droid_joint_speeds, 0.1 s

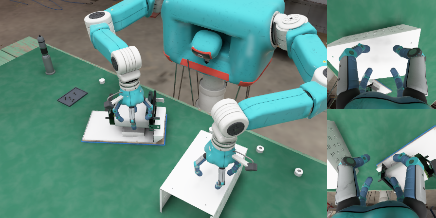R joints 86 26 -65 74 -94 93 27, 514 -45 187, 1 6 -100, -80 -60 -4, 69, tips 0 -41 123, 41 0 123, 0 41 123, -41 0 123. L joints 80 54 -70 79 -87 87 78, 549 266 167, -1 -5 -100, 80 60 -4, 70, tips 0 42 123, 41 0 123, 0 -41 123, -41 0 123. Torso joints 411. Base. Camera 1052 432 848, -62 -42 -66, -56 83 0

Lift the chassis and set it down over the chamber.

[0.12, -0.35, -0.03, -0.40, 0.00, -0.04, -0.28, 0.45, 0.000, 0.000, 0.000, 0.000, 0.000, 0.000, 0.000, 0.000, 0.000, 0.000, 0.000, 0.000, -0.14, 0.40, 0.03, 0.36, 0.01, -0.05, 0.17, 0.45, 0.000, 0.000, 0.000, 0.000, 0.000, 0.000, 0.000, 0.000, 0.000, 0.000, 0.000, 0.000, 0.000, 0.008, -0.020, 0.40]
